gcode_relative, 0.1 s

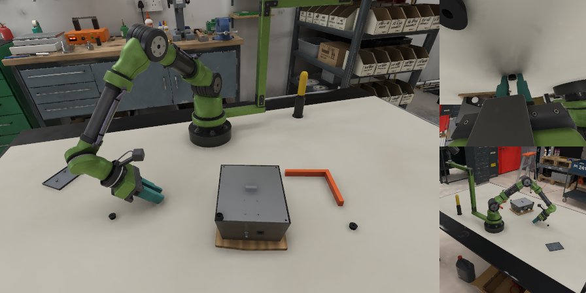R 302 -212 18, -10 63 -77, -99 -16 -1, 21. Camera 825 -128 505, -82 16 -56, 22 97 -4

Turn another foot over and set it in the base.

G91 G1 X0.0 Y0.0 Z0.0 A0.0 B0.0 C0.0 S16.0
